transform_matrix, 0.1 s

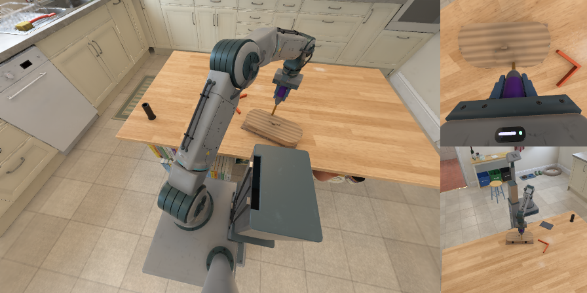R -251 -545 187, 0 -1 -100, 95 -30 0, 34. Base. Head -80 58. Camera -64 83 668, 9 -52 -85, -99 -17 0
matrix: 0.303 0.953 -0.002 -0.251 0.953 -0.303 -0.009 -0.545 -0.009 0.001 -1.000 0.187; gripper: 0.034
base: 0.000 0.000 0.000
head: -1.397 1.014

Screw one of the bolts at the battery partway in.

matrix: 0.304 0.953 -0.002 -0.251 0.953 -0.304 -0.006 -0.545 -0.006 0.000 -1.000 0.186; gripper: 0.024
head: -1.395 1.014
